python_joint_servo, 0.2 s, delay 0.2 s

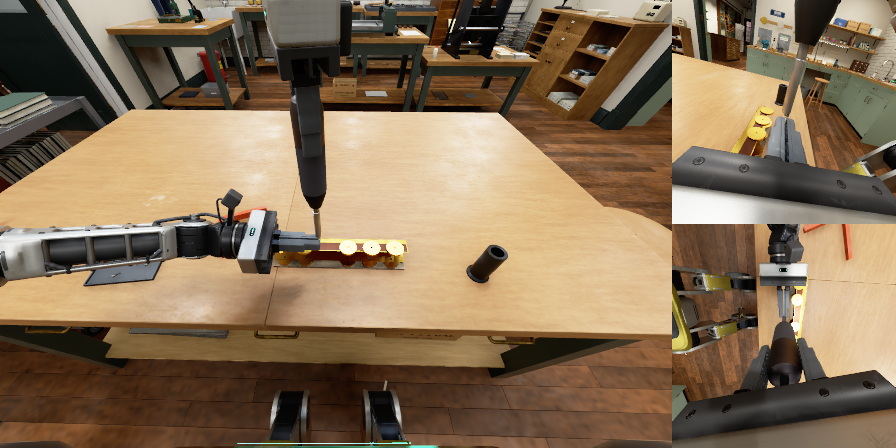R joints 127 8 -96 86 -54 92 -28, 373 33 343, 0 0 -100, 97 26 0, 37. L joints 71 57 -105 110 8 33 -128, 372 41 138, 3 -99 -10, -100 -3 0, 2. Torso joints 359. Base. Head 0 48. Camera 119 0 470, 67 0 -74, 0 -100 0
right.servo_j([2.213, 0.136, -1.680, 1.498, -0.939, 1.612, -0.494])
right.gripper.move(0.037)
left.servo_j([1.231, 0.986, -1.830, 1.911, 0.137, 0.582, -2.236])
left.gripper.move(0.002)
torso.move(0.359)
base.move(0.000, 0.000, 0.000)
head.move(-0.002, 0.838)

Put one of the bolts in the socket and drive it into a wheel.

right.servo_j([2.194, 0.145, -1.692, 1.536, -0.958, 1.579, -0.478])
right.gripper.move(0.027)
left.servo_j([1.234, 0.987, -1.831, 1.913, 0.136, 0.581, -2.234])
left.gripper.move(0.000)
head.move(0.000, 0.838)
